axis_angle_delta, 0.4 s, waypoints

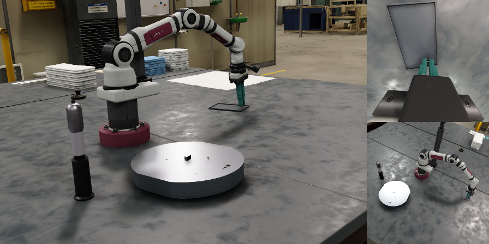R 20 577 24, -1 15 -99, -14 98 15, 6. Camera 1169 -741 435, -73 63 -27, 66 75 -5

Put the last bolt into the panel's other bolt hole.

position: 0.0 0.0 -0.5; rotation: 0.11 -0.42 0.90 0.1; gripper: 0.5
